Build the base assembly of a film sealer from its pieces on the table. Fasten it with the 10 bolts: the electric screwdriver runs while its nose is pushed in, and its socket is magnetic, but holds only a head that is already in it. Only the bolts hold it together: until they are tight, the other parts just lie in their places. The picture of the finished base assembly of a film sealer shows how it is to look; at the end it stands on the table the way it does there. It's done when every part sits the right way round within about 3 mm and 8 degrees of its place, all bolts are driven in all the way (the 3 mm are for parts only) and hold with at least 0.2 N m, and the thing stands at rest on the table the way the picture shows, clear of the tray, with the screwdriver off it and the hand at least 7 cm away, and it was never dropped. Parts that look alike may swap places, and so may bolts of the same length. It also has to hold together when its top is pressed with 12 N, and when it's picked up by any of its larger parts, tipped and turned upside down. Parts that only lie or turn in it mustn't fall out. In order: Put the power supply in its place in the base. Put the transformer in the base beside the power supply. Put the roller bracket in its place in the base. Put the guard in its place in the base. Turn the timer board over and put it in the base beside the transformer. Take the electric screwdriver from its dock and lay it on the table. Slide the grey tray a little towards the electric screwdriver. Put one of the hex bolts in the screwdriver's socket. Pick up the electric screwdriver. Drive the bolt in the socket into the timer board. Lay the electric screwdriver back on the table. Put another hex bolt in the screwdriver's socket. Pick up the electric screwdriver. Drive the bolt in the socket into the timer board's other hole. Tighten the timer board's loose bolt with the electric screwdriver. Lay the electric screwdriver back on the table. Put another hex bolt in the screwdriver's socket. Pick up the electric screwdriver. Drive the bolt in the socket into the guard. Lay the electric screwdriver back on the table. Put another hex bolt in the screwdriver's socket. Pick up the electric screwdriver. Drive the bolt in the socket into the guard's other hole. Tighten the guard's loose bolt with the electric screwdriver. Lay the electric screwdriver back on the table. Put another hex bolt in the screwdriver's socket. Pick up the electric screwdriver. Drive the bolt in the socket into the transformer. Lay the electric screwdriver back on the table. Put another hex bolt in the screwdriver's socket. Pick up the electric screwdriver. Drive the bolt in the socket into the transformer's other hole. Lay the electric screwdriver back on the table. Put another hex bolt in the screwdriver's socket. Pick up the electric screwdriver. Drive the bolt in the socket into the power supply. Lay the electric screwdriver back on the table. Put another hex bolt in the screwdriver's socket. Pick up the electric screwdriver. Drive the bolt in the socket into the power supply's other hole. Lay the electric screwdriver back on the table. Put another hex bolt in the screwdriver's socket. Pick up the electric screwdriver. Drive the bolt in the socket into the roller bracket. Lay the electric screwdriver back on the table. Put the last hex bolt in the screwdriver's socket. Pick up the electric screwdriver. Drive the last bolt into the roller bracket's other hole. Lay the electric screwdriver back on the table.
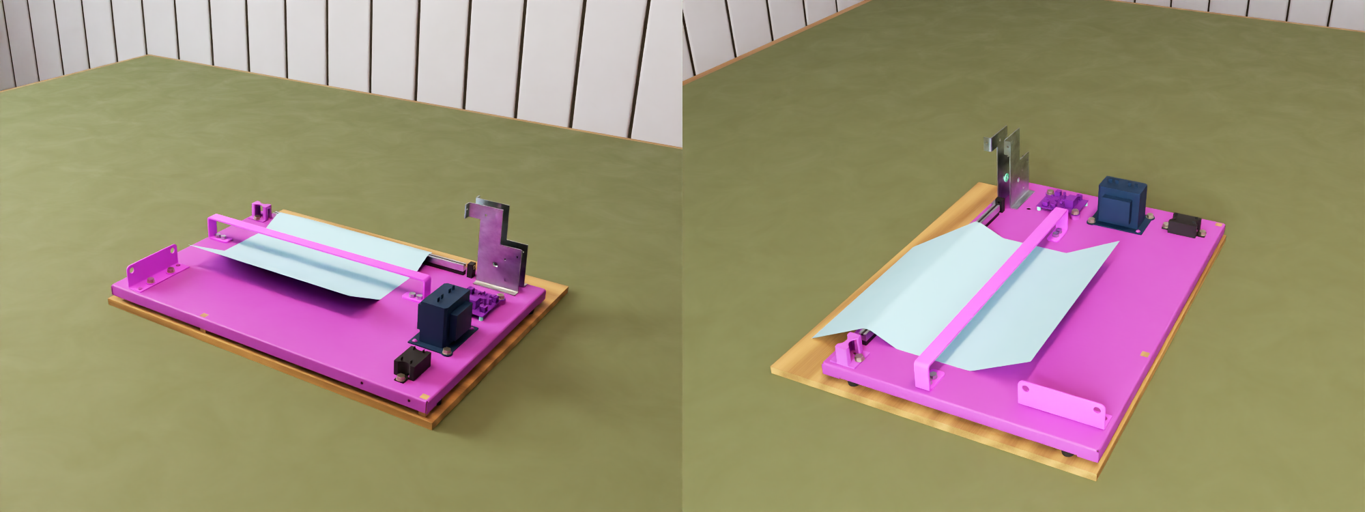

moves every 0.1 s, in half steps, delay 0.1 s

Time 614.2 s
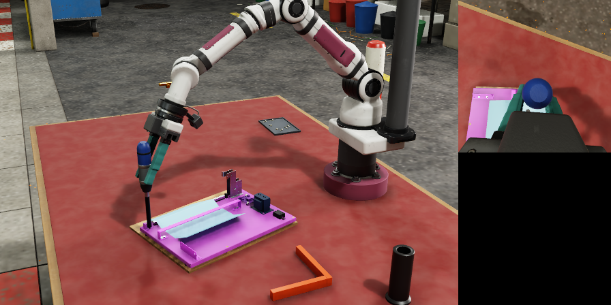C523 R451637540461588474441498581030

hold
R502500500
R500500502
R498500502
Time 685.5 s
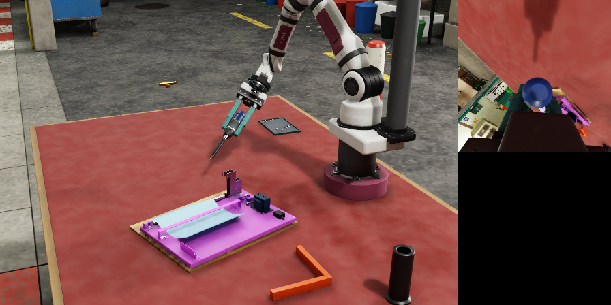C523 R493643635456568442586550493030

R447470438527448516500
R446470436527448518500
R447472432527446520500
R447476430525446519500
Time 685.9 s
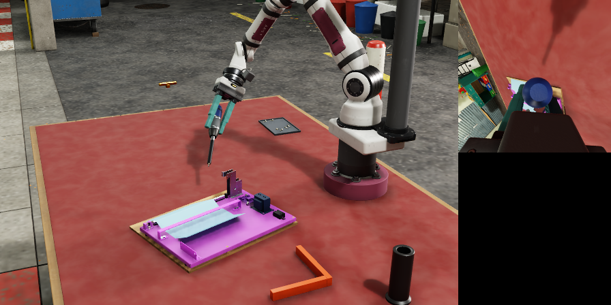C523 R484638623469576443577556531030

R447478428524446521500
R446478426524446523500
R449480422524448523500
R453484421521448525500
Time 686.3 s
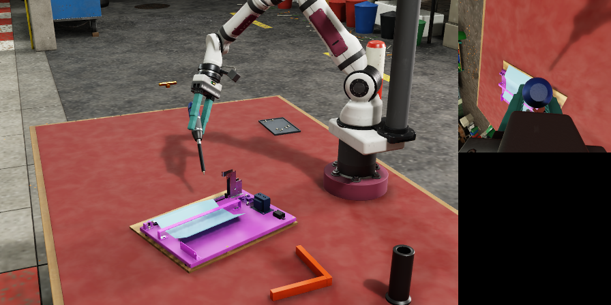C523 R473634607479583448549555568030

R453482419521446525500
R456480417521446527500
R458482416519448526500
R462486415519448528500
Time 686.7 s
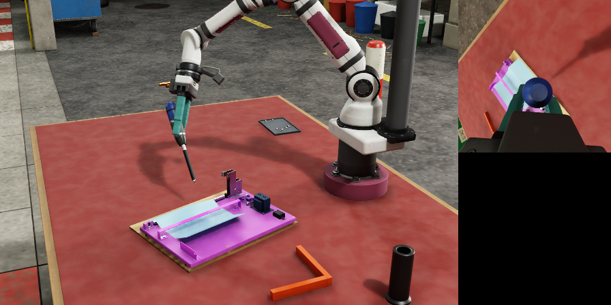C523 R464630590483588455508547588030

R467490412519446528500
R467492412516446530500
R465492411516446530500
R466492409516448532500
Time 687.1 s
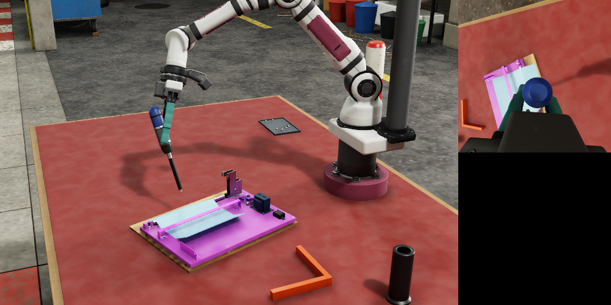C523 R457629572482590461465531588030

R467494412514450531500
R473496415512450531500
R479504422511456527500
R483512433507464524500
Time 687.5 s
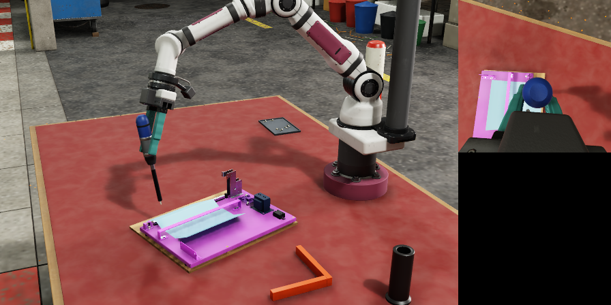C523 R451628553476590464431511571030

R489518453505474517500
R492516470504482511500
R497512483501490506500
R499510494
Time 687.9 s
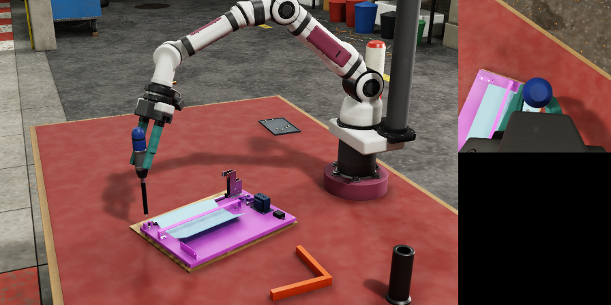C523 R449632544473589463419499558030

hold
hold
hold
hold
